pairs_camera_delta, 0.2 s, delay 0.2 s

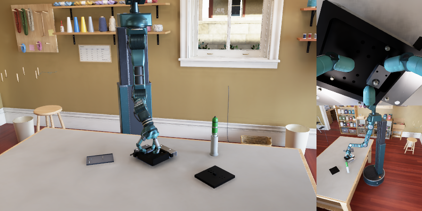R -41 256 1648, 3 95 31, -64 -21 74, 49, tips 0 -32 137, 28 16 137, -29 17 137. Base. Camera 1548, -3 -95 -30

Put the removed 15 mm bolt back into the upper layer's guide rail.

position x=-1 y=-23 z=-8 grip=+1 thumb thumb_x=+0 thumb_y=+1 thumb_z=-1 index index_x=+0 index_y=+0 index_z=+0 middle middle_x=+0 middle_y=+0 middle_z=+0 | base forward=+0 left=+0 turn_left=+0.0
